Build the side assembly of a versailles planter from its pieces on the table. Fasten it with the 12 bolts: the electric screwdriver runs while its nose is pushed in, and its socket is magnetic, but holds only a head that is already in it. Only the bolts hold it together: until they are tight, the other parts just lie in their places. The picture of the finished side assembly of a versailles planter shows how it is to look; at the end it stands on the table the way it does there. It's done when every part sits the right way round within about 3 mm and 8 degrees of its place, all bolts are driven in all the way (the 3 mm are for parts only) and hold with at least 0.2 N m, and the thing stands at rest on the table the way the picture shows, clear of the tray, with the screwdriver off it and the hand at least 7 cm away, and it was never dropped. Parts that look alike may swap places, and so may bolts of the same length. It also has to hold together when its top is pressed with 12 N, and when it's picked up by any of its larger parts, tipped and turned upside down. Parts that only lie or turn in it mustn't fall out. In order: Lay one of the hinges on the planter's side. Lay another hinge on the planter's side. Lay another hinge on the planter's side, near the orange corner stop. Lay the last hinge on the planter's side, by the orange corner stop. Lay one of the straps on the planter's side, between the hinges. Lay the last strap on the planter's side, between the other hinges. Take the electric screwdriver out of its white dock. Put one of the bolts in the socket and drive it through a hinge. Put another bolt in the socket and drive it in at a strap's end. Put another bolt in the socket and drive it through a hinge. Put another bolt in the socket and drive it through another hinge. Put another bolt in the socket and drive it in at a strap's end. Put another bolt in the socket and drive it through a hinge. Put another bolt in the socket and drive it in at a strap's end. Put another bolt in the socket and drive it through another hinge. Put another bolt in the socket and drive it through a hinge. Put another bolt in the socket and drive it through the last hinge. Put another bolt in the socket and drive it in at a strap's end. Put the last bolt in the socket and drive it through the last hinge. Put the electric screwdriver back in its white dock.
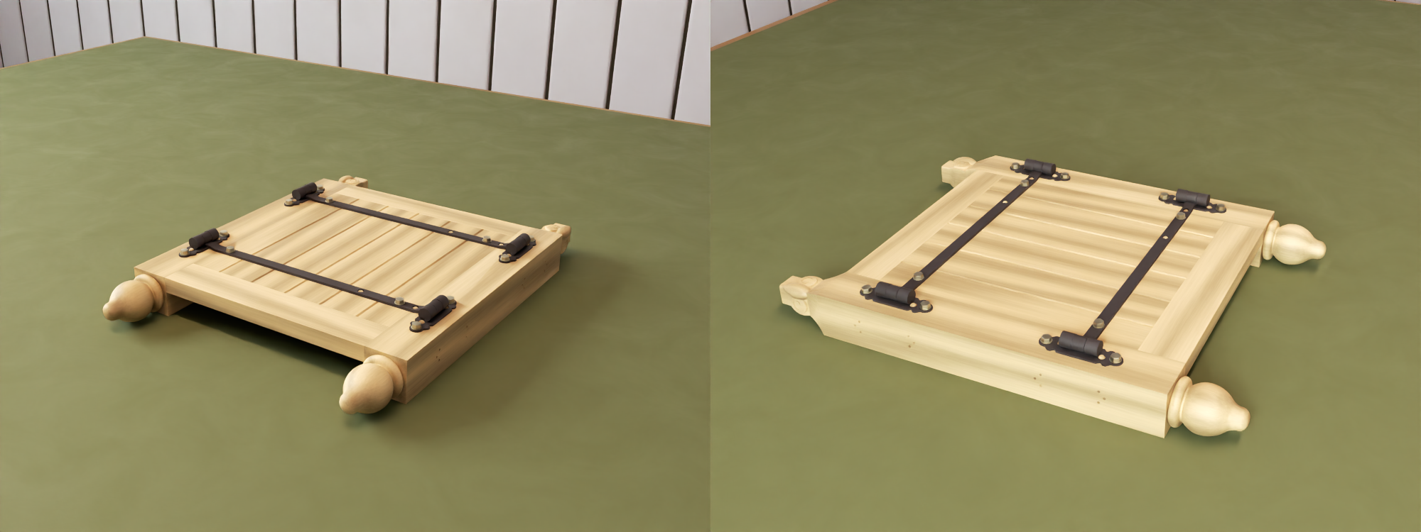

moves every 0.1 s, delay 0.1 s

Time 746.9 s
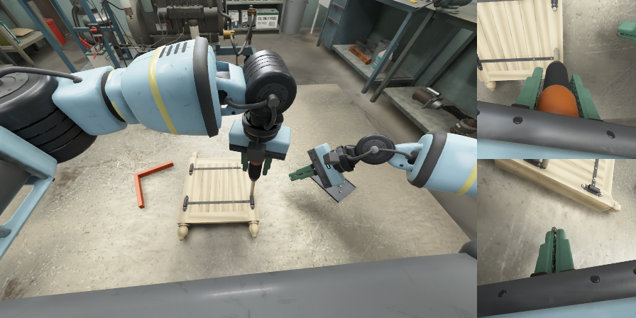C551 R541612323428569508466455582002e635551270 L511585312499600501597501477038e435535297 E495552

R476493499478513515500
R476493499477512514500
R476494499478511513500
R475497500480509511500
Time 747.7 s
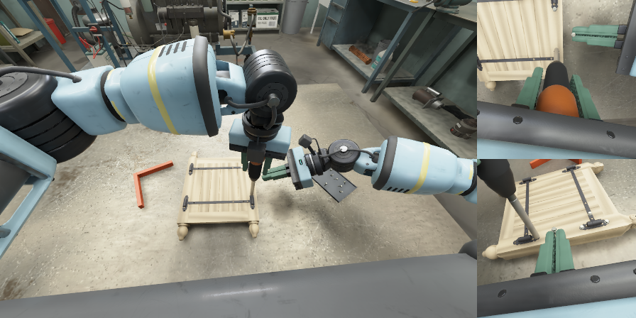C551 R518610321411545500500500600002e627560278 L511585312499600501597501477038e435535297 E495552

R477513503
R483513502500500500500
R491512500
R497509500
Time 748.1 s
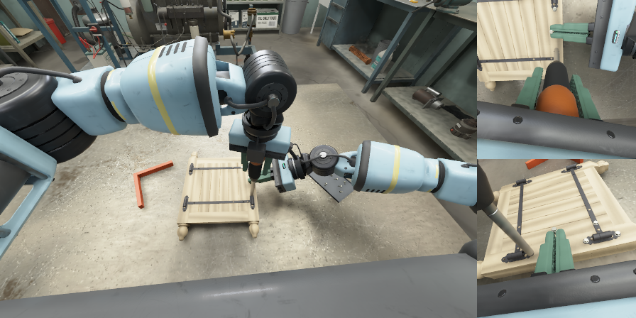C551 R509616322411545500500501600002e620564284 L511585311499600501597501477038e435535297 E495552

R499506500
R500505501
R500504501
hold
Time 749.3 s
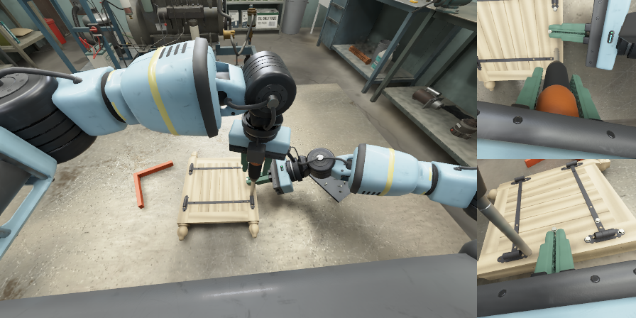C551 R508617322410544500500500600002e619566284 L511586312499600501597501478038e435535297 E495552

hold
hold
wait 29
L500507501
L499503501
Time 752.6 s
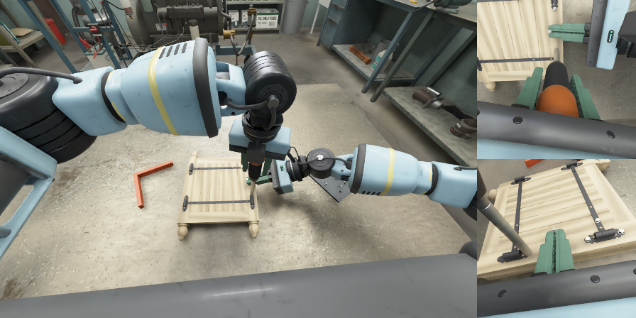C551 R508617322410544500500500600002e619566284 L511586312499600501597501477038e435535297 E495552

L499498501
L499490501
L498484503
L497479508
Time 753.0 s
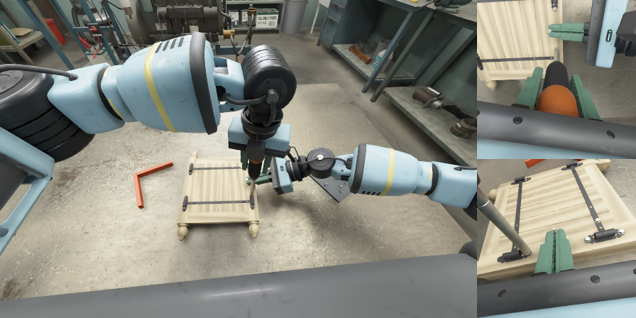C551 R508617321410544500500500600002e619566283 L511583312500600500597500477038e435534297 E495552

L496482513
L494487518
L492491519
L493494515
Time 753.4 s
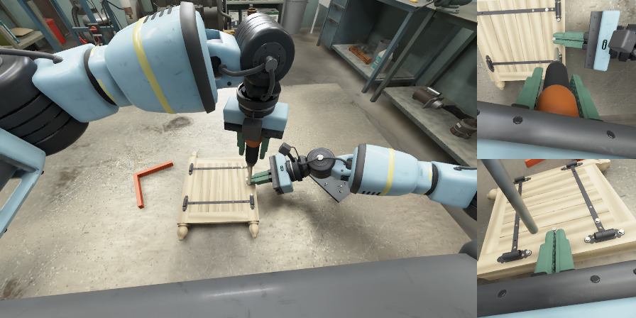C551 R508617322410544500500500600002e619566284 L508576318499600500597501477038e435530297 E495552

L496496509
L498498504
hold
hold
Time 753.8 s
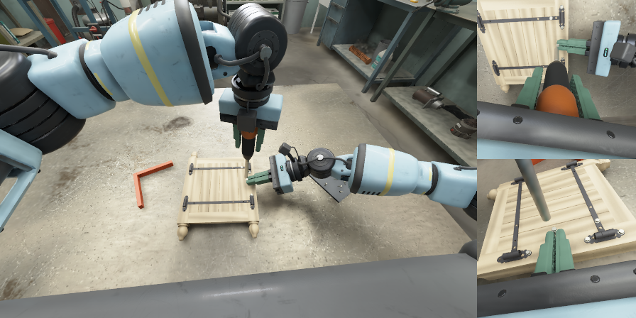C551 R508617322410544500500500600002e619566283 L507575321499600500597501477038e434529296 E495552

hold
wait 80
L500499501500502500500
L500501501500506500500
L501503501500512500500
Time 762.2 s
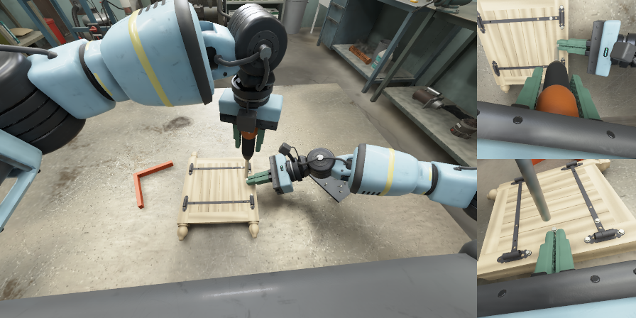C551 R508617322410544500500500600002e619566283 L507575321499600500597501475038e434530297 E495552

L502505501500518500500
L502505501500522500500
L501506501500521500500
L500505502500517500500
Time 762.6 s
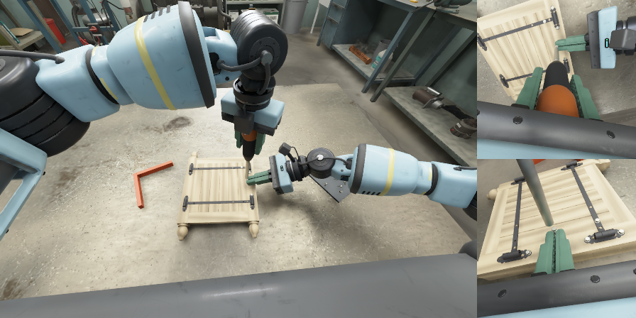C551 R508617322410544500500500600002e619566283 L507577321499600500588501452038e435531297 E495552

L500504502500511500500
L500502501
L500501500500499500500
L500501501500497500500
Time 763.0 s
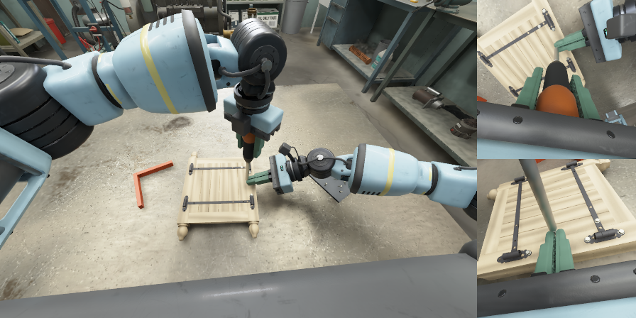C551 R508617322410544500500500600002e619566283 L508579322499600500578501437038e435532297 E495552

L499500501500495500500
L499500501500494500500
L499501500500494500500
L500501500500494500500
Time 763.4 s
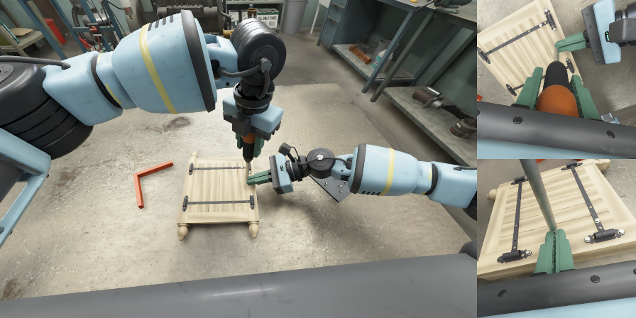C551 R508617322410544500500500600002e619566284 L507579322500600501582501442038e435532297 E495552

L500501501500494500500
L500500501499494501500
L501499501499494501500
L500499501500495501500
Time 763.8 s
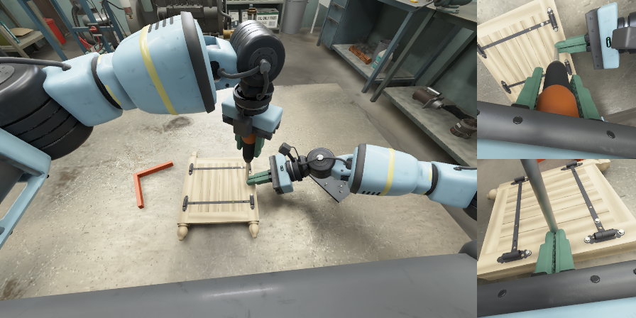C551 R508617322410544500500500600002e619566284 L507579322500600500587500450038e435533297 E495552

L500500501500496500500
hold
L499499501500503500500
L499499500500506500500
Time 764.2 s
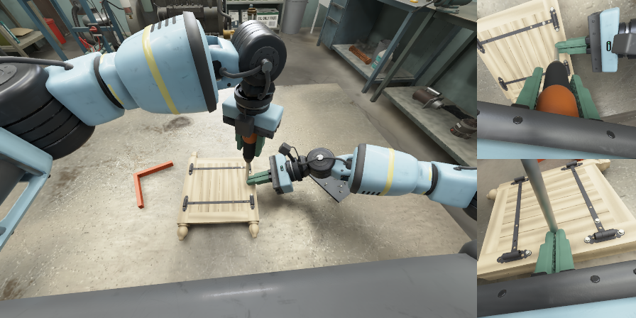C551 R508617322410544500500500600002e619566284 L508579322499600500589501455038e435533297 E495552

L500499500500506500500
L500499500500505501500
L500499500500503501500
L499498500
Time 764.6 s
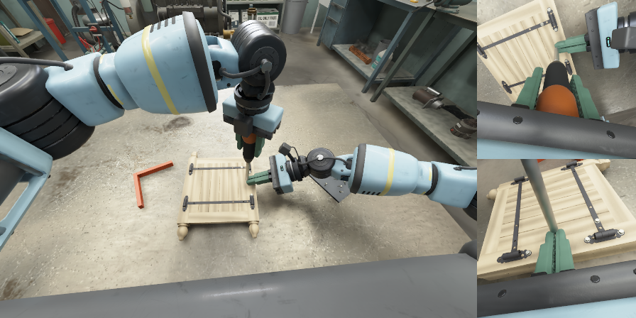C551 R508617322410544500500500600002e619566283 L508579322499600500585501448038e435533297 E495552

L499498500500501500500
hold
hold
hold
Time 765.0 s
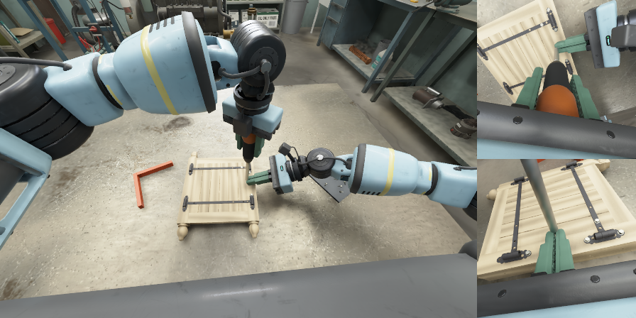C551 R508617322410544500500500600002e619566283 L508579322499600500585501447038e435533297 E495552

hold
hold
hold
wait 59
R501504500500500499514
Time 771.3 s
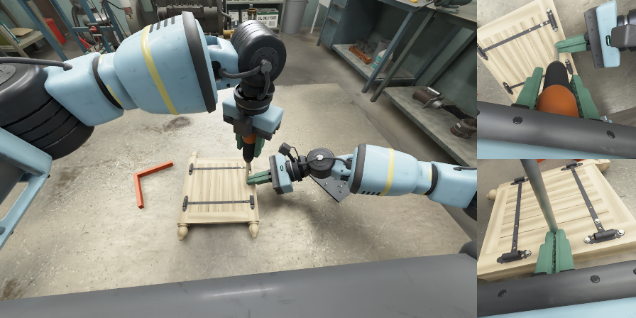C551 R508617322410544500500500600002e619566283 L508579322499600500585501447038e435533297 E495552

R501504500500500499507
hold
hold
hold
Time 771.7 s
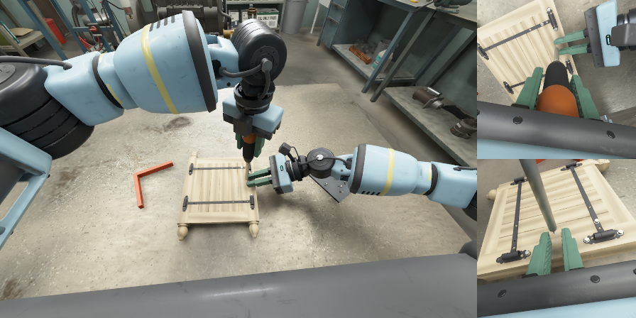C551 R508617322410544500500500600016e619566283 L507579322499600500585501447038e435532297 E495552

hold
hold
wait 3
L500498500
L500497500
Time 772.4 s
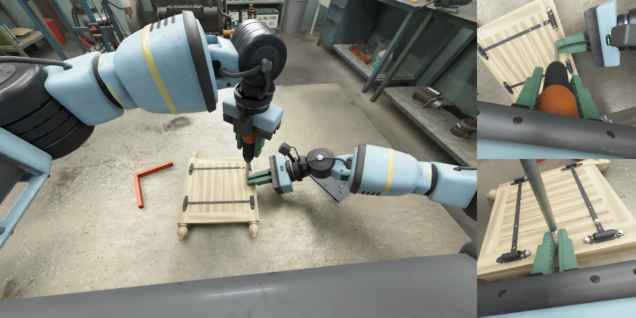C551 R508617322410544500500500600007e619566283 L508579322499600500585501447038e435532297 E495552

R504502499 L500494499
R509499499 L499491495
R517492499 L498491487
R526482499 L497495476e490494499
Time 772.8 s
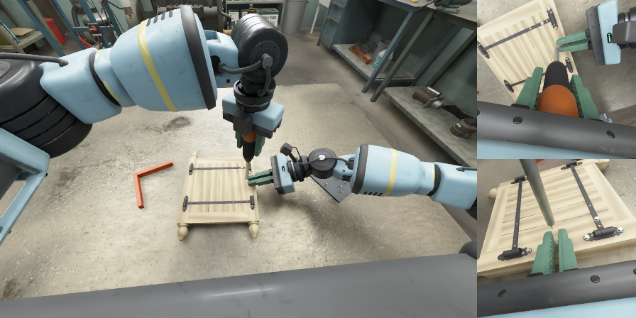C551 R510617321410544500500500600007e620566282 L507577321499600500585501447038e435531297 E495552

R530479498498501499500e521481485 L495499470
R531482498494503498500 L493503470
R528487501489506497500 L494504476
R524498500481510495500 L495507484
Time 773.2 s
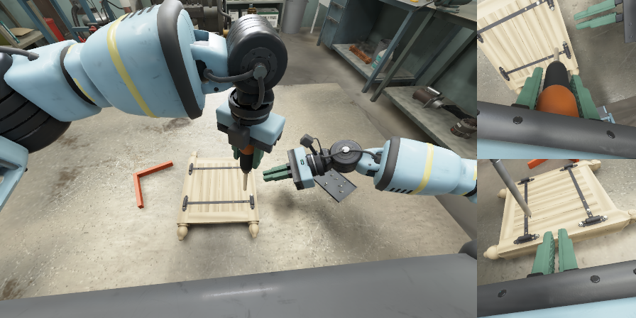C551 R522609321411546501503504600007e628558276 L505576310499600501585501447038e430528296 E495552

R520499502477513494500 L498501492
R519502502476515493500 L499500496
R518503502475517493500
R517503501475518493500e504482499
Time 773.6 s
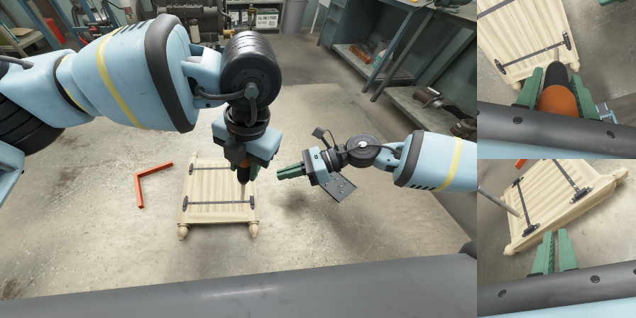C551 R532608321416554501523534591007e632552273 L504578305499600500585501447038e428530296 E495552

R517503500476518493500
R518503500476519493500
R518502501477520493500
R518502500477521493500
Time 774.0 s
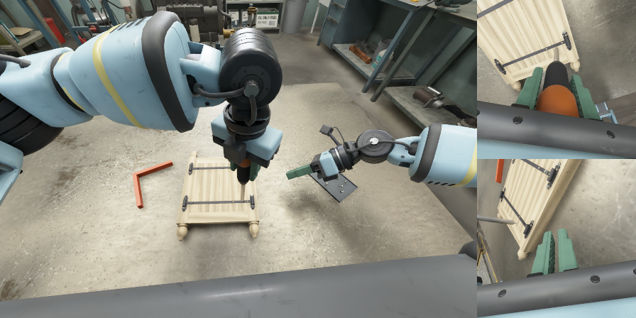C551 R540609321422563502550560563007e634544272 L504577304499600500585501447038e428529295 E495552

R518502500478521493500
R519503501479522493500
R519503501479522493500
R518503500480523493500
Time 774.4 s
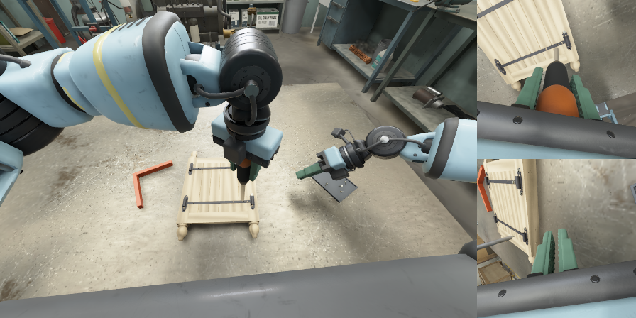C551 R548609322431572504571567521007e636539270 L504577304499600500585501447038e428530296 E495552

R518503500480524493500e503497494
R518503500481524494500 Le500502500
R519504500482525494500
R518504500483525494500e504501494 L500500500
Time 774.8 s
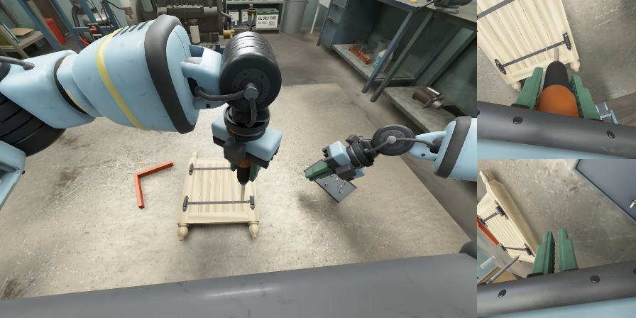C551 R556612322440580504576559474007e637537268 L504578305499600500585501447038e428531296 E495552

R518502500484526494500 Le500499500
R519502499484527493500e503500494
R519501500485526494500
R520504498485527494500e504505493
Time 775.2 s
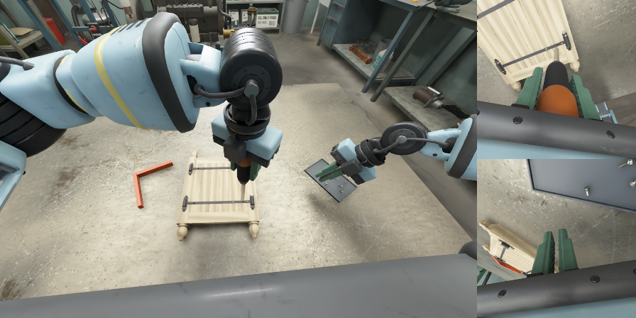C551 R564612322449586506562541433007e638536265 L504577305499600501585501447038e428530296 E495552

R519500500487528494500 Le500496499
R518502499487528494500e502498496
R518502501488528494500 Le500497500
R519504500488529494500
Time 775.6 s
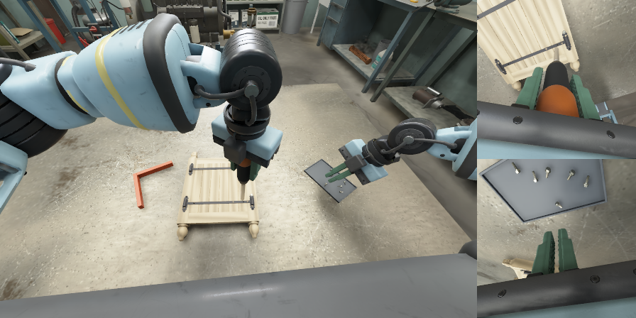C551 R572613323460591507531520407007e640536263 L504578305499600501585501447038e428531296 E495552

R518499503491528495500
R517503501492527495500
R514505500493523495500
R510507500495516496500
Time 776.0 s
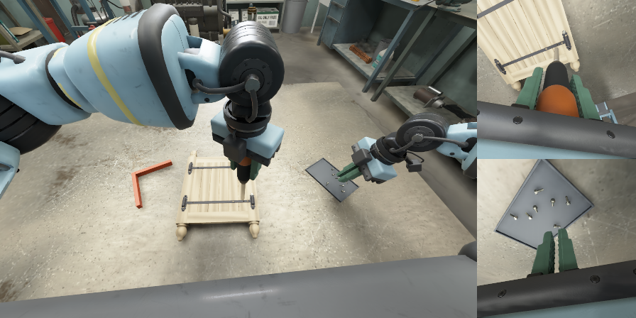C552 R577614318471595507489504401007e637537255 L501578301499600500584501446038e424530292 E495552

R506508500497509498500
R503507500
R501504500
R500502500
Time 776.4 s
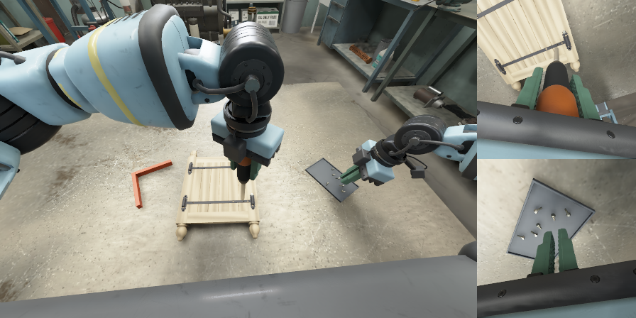C552 R579616319475597507473500404007e636536257 L500576301499600500584501446038e424529292 E495552

hold
hold
hold
hold
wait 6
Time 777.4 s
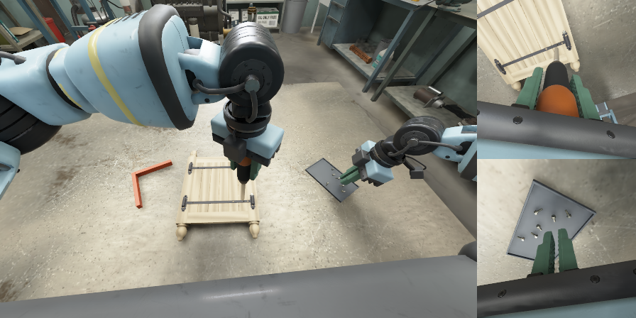C552 R580618318475597507473500404007e637537256 L501578301499600500584501446038e424530292 E495552

hold
hold
hold
hold
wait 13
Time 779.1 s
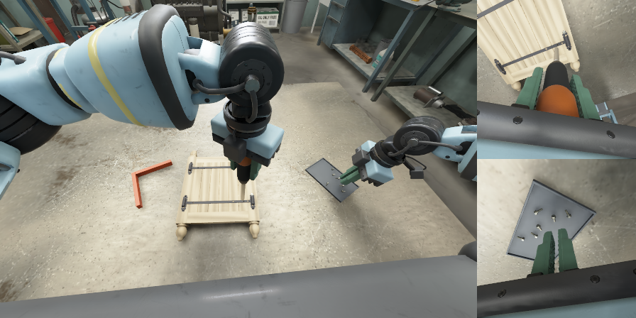C552 R580618318475597507473500404007e637537256 L501578301499600500584501446038e425530292 E495552

hold
hold
hold
hold
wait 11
